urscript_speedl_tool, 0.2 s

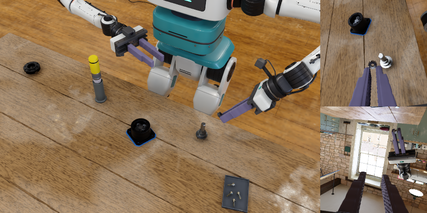R -12 678 819, 65 -1 -76, 76 0 65, 32. L 215 797 676, -64 76 6, 43 29 86, 11. Base. Camera 945, 0 74 67, 100 0 0

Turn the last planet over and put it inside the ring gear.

speedl(in_tool([0.016, 0.011, 0.014, 0.00, 0.00, 0.00]), a=5) # right
rq_move(191) # right
speedl(in_tool([0.240, -0.048, 0.038, 0.29, 0.74, 0.25]), a=5) # left
rq_move(240) # left
set_base([0.000, 0.000, 0.00])
